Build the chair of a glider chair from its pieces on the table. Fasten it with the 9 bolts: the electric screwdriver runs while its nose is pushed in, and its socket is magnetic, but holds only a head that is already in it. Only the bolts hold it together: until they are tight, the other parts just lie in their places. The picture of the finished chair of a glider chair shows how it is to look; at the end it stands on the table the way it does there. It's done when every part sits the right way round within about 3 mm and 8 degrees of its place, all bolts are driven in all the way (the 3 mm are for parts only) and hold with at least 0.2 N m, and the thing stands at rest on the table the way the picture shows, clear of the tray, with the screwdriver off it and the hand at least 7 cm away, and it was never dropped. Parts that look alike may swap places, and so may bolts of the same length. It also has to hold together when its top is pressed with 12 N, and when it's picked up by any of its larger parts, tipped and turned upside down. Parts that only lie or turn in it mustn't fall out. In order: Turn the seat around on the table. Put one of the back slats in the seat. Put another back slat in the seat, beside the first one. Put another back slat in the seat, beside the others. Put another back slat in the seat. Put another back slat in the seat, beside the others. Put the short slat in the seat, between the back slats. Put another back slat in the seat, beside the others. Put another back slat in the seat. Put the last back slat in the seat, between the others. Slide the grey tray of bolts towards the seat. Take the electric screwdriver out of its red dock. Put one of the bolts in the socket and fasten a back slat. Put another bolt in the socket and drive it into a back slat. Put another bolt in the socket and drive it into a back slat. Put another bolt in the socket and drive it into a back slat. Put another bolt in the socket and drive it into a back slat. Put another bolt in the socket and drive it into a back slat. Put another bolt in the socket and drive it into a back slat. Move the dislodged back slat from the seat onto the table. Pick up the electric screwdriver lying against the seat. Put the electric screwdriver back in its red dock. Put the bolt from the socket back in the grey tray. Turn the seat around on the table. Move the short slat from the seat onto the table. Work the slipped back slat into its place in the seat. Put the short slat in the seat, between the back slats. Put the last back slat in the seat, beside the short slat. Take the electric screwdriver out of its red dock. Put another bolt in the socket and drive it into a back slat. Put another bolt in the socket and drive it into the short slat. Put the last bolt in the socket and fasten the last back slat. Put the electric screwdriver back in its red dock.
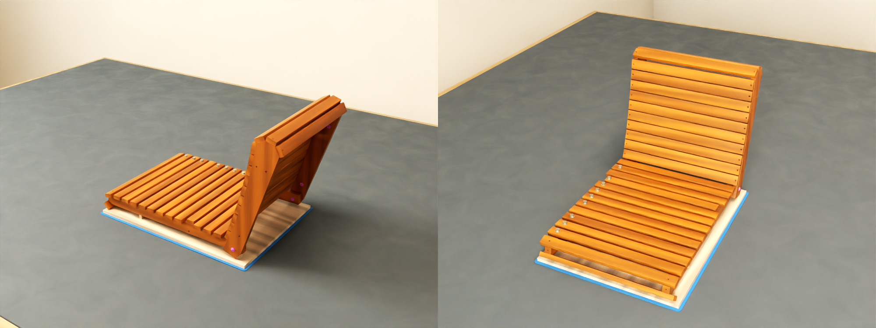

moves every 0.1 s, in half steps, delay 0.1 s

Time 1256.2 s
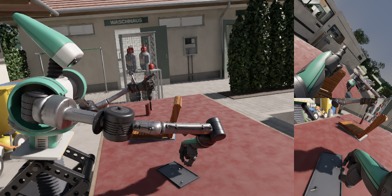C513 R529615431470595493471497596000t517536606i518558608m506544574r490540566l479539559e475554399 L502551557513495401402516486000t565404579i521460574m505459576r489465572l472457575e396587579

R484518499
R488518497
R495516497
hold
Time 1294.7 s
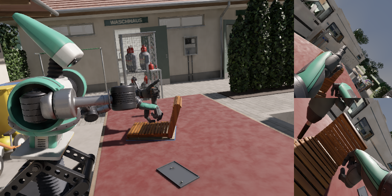C513 R508597511526595481596475510000t518536606i519558608m506544574r490540566l479539559e476541433 L508558537512494401402516487000t565404580i522460573m505459576r489465572l472457575e399593573

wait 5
L498500496503500499500
L496506495506500499500
L495508492506500499500
L498506496506500499500
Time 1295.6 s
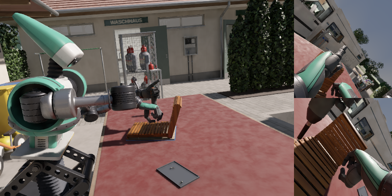C513 R508597511526595481596475510000t518536606i519558608m506544574r490540566l479539559e476541433 L508559536512495401402516487000t565404580i522460573m505459576r489465572l472457575e399593573

L498504499
L500504500
L498504499
L498504499
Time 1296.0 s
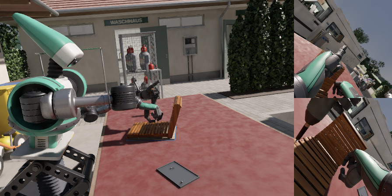C513 R508597511526595481596475510000t518536606i519558608m506544574r490540566l479539559e476541433 L508561536512496401402517488000t565404580i522460573m505459576r489465572l472457575e398593572

L497504501
L498504499
L498504499
Li500500497
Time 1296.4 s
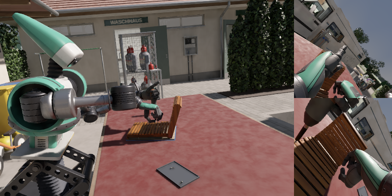C513 R508597511526595481596475510000t518536606i519558608m506544574r490540566l479539559e476541433 L508562536512496401402517488000t565404580i522460573m505459576r489465572l472457575e398594572

hold
hold
hold
hold
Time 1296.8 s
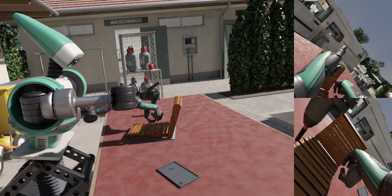C513 R508597511526595481596475510000t518536606i519558608m506544574r490540566l479539559e476541433 L508562536512496401402517488000t565404580i522460573m505459576r489465572l472457575e398594572

hold
hold
hold
hold
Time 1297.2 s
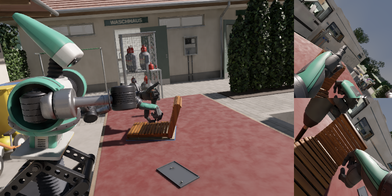C513 R508597511526595481596475510000t518536606i519558608m506544574r490540566l479539559e476541433 L508562536512496401402517488000t565404580i522460573m505459576r489465572l472457575e398594572

hold
hold
hold
hold
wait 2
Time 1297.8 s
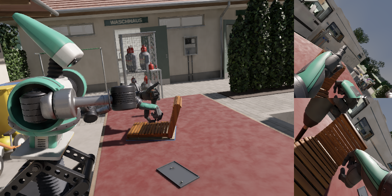C513 R508597511526595481596475510000t518536606i519558608m506544574r490540566l479539559e476541433 L508562536512496401402517488000t565404580i522460573m505459576r489465572l472457575e398594572

hold
hold
hold
hold
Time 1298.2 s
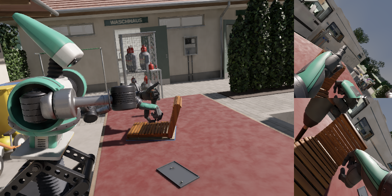C513 R508597511526595481596475510000t518536606i519558608m506544574r490540566l479539559e476541433 L508562536512496401402517488000t565404580i522460573m505459576r489466572l472457575e398594572

hold
hold
hold
hold
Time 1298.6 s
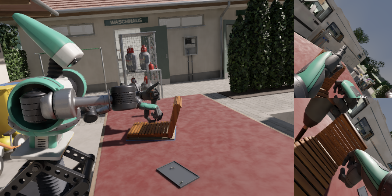C513 R508597511526595481596475510000t518536606i519558608m506544574r490540566l479539559e476541433 L508562536512496401402517488000t565404580i522460573m505459576r489466572l472457575e398594572

hold
L500498500
hold
hold
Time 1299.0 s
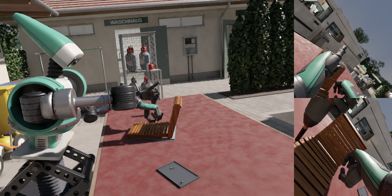C513 R508597511526595481596475510000t518536606i519558608m506544574r490540566l479539559e476541433 L508562536512496401402517488000t565404580i522460573m505459576r489465572l472457575e398594572

L501500498
hold
L503498499
L503496499
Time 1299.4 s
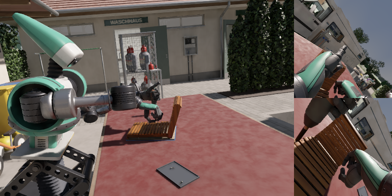C513 R508597511526595481596475510000t518536606i519558608m506544574r490540566l479539559e476541433 L508563536512496401402517488000t565404580i522460573m505459576r489466572l472457575e398594572

L503498499
hold
L501500498
L501500498
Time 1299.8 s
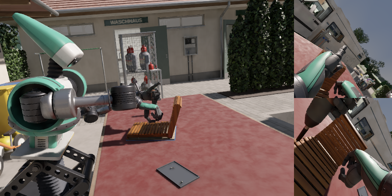C513 R508597511526595481596475510000t518536606i519558608m506544574r490540566l479539559e476541433 L509563536512496401402517488000t565404580i522460573m505459576r489466572l472457575e399594571

L500502500
L500502500
L498502499
L498502499
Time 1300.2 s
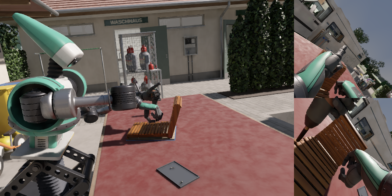C513 R508597511526595481596475510000t518536606i519558608m506544574r490540566l479539559e476541433 L509563536512496401402517488000t565404580i522460573m505459576r489466572l472457575e399594571

hold
hold
hold
hold
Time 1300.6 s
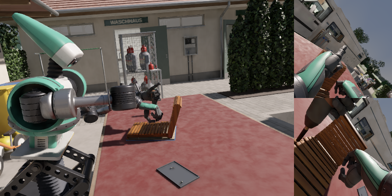C513 R508597511526595481596475510000t518536606i519558608m506544574r490540566l479539559e476541433 L509563535512497401402517488000t565404580i522460573m505459576r489465572l472457575e399594571

hold
hold
hold
hold
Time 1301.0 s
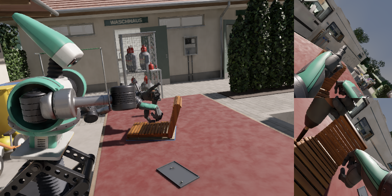C513 R508597511526595481596475510000t518536606i519558608m506544574r490540566l479539559e476541433 L509563535512497401402517488000t565404580i522460573m505459576r489465572l472457575e399594571

hold
hold
hold
hold
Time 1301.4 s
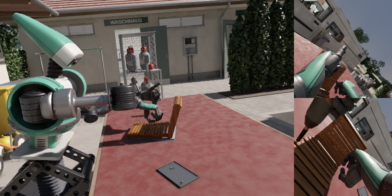C513 R508597511526595481596475510000t518536606i519558608m506544574r490540566l479539559e476541433 L509563535512497401402517488000t565404580i522460573m505459576r489465572l472457575e399594571

hold
hold
hold
hold
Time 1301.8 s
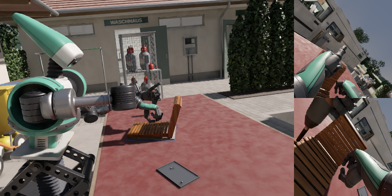C513 R508597511526595481596475510000t518536606i519558608m506544574r490540566l479539559e476541433 L509563535512497401402517488000t565404580i522460573m505459576r489465572l472457575e399594571

hold
hold
hold
hold
